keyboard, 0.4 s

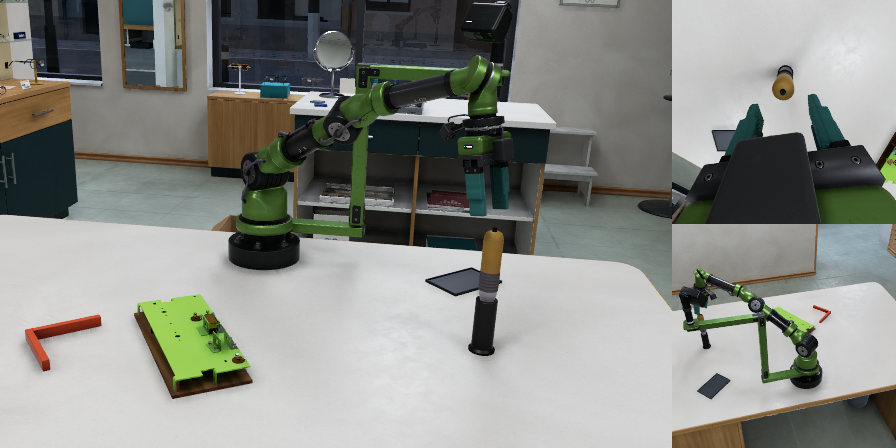R 279 340 1192, 14 98 -14, -71 0 -71, 58. Camera 612, 1 31 95, 100 -4 0

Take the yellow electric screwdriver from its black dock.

> d5 f25 s3 x13
